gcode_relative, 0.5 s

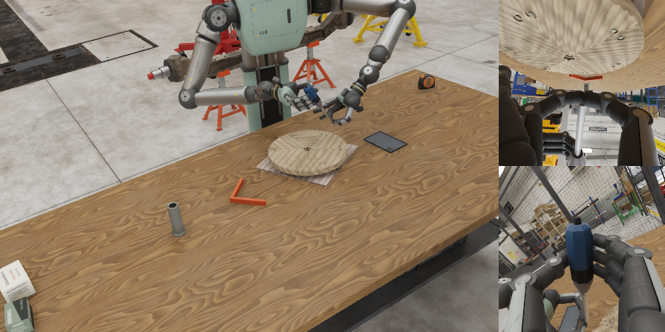R 566 -16 1038, 86 49 15, 49 -71 -50, 25, tips 0 -23 145, 23 20 147, 0 19 146, -23 19 146. L 546 74 893, 20 -75 -63, 97 26 0, 0, tips 0 9 129, 23 -91 138, 0 -4 131, -23 -93 137. Base. Camera 2112 -591 1801, -83 17 -53, 27 96 -11

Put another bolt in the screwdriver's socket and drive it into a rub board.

T1 G91 G1 X0.0 Y0.0 Z0.0 A0.0 B0.0 C0.0 S10.1
T2 G91 G1 X1.6 Y-5.3 Z10.5
T2 M100 (index) 0.0 0.8 1.0
T2 M100 (ring) 0.0 0.7 0.9
